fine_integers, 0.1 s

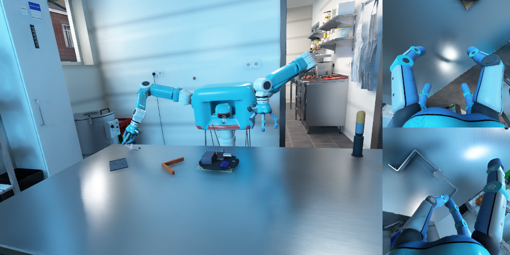R 380 -613 56, 29 -44 -85, 19 -85 50, 0, tips 0 -3 123, 89 0 114, 0 7 123, -89 0 115. L 419 269 168, 0 0 -100, -1 -100 0, 101, tips 0 57 123, 57 0 123, 0 -57 123, -57 0 123. Base. Camera 1599 291 483, -91 -32 -24, -31 95 -9
38009,-61312,5598,26018,3583,3209,0,0,-254,12293,8856,0,11444,0,650,12300,-8860,0,11499,41859,26897,16763,31414,-82,-11,10065,0,5685,12276,5664,0,12321,0,-5720,12294,-5704,0,12314,0,0,0

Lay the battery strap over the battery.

38092,-61269,5919,26018,3583,3210,0,0,865,11656,8250,0,11845,0,-1040,11282,-8524,0,11745,41878,26906,16752,31416,-80,-23,10027,0,5663,12278,5694,0,12317,0,-5774,12295,-5778,0,12303,3,0,1
